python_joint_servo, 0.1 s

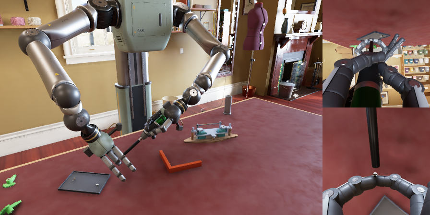R joints 53 62 -83 77 -55 19 101, 474 -355 800, 0 50 -87, 100 0 0, 0, tips 0 -8 127, 23 96 135, 0 5 129, -23 92 137. L joints 54 14 -91 78 -20 8 -50, 487 -219 885, 2 -89 -45, 99 -4 12, 22, tips 0 10 145, 23 5 140, 0 -30 149, -23 2 142. Torso joints 818. Base. Camera 1122 -569 1256, -79 50 -35, 54 84 -2
right.servo_j([0.921, 1.078, -1.441, 1.337, -0.956, 0.332, 1.766])
right.gripper.move(0.000)
right.move_thumb(0.000, -0.008, 0.127)
right.move_index(0.023, 0.096, 0.135)
right.move_middle(0.000, 0.005, 0.129)
right.move_ring(-0.023, 0.092, 0.137)
left.servo_j([0.934, 0.253, -1.582, 1.358, -0.350, 0.146, -0.875])
left.gripper.move(0.022)
left.move_thumb(0.000, 0.010, 0.145)
left.move_index(0.023, 0.005, 0.140)
left.move_middle(0.000, -0.030, 0.149)
left.move_ring(-0.023, 0.002, 0.142)
torso.move(0.818)
base.move(0.000, 0.000, 0.000)

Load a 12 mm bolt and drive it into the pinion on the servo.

right.move_thumb(0.000, -0.005, 0.126)
right.move_middle(0.000, 0.002, 0.128)
left.servo_j([0.969, 0.227, -1.647, 1.331, -0.306, 0.177, -1.051])
left.gripper.move(0.007)
left.move_thumb(0.000, -0.013, 0.133)
left.move_index(0.023, 0.004, 0.140)
left.move_middle(0.000, 0.009, 0.134)
